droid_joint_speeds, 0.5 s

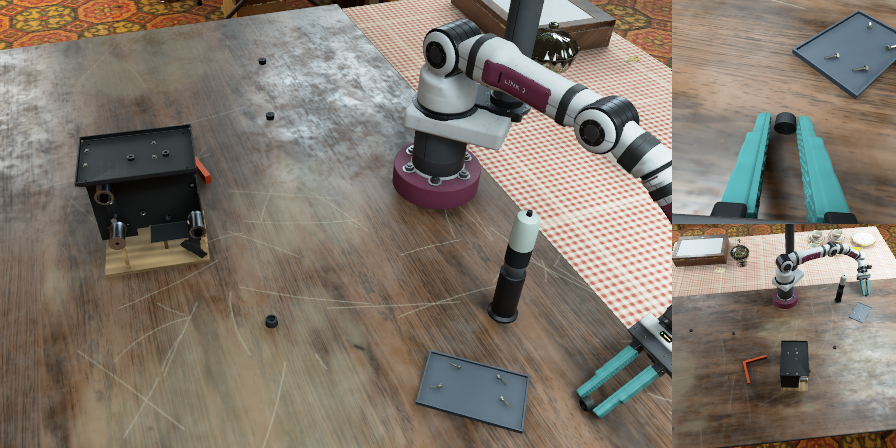R joints -64 85 40 -83 96 -84, 397 364 16, 63 -53 -57, -64 -77 0, 23. Camera 1024 250 795, -68 -31 -66, -42 91 1

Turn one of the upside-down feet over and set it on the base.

[0.09, -0.23, 0.28, 0.35, -0.33, 0.05, 0.71]
